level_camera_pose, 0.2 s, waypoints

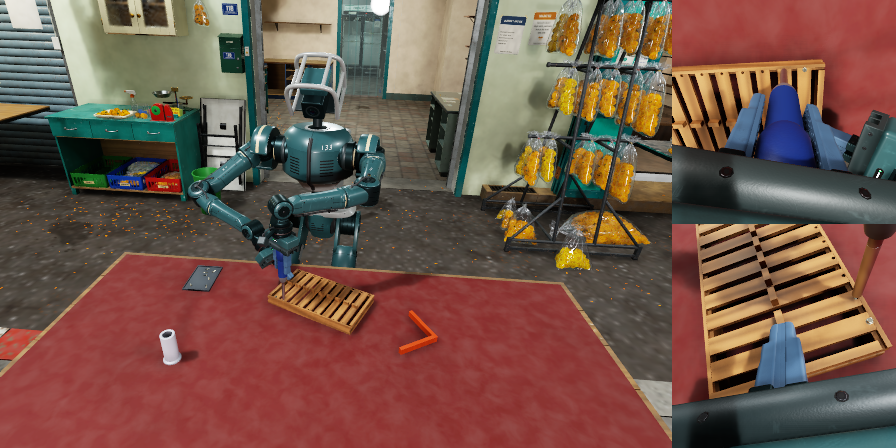R -136 802 1131, 65 59 -47, -59 0 -81, 0. L -146 706 1040, 0 100 -1, -72 1 70, 36. Base. Camera 1625, 1 47 88, 100 -3 0
R466701533565559453441500419000 L463676510500600499428501570036 B500500500

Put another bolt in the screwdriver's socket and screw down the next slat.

L463678510500600500428500570000
